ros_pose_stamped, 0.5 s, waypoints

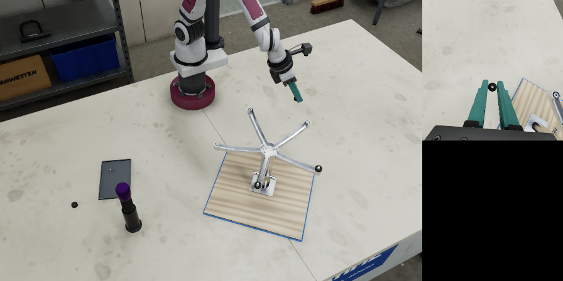R 341 213 193, 14 45 -88, 95 -30 0, 17. Camera 1041 -421 1014, -59 28 -75, 43 90 0
pose: {position: {x: 0.3415, y: 0.2135, z: 0.1934}, orientation: {x: -0.782, y: -0.573, z: -0.197, w: 0.145}}
gripper: {position: 0.0174}

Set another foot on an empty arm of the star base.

pose: {position: {x: 0.4258, y: 0.1613, z: 0.2290}, orientation: {x: -0.846, y: -0.474, z: -0.215, w: 0.117}}
gripper: {position: 0.0002}
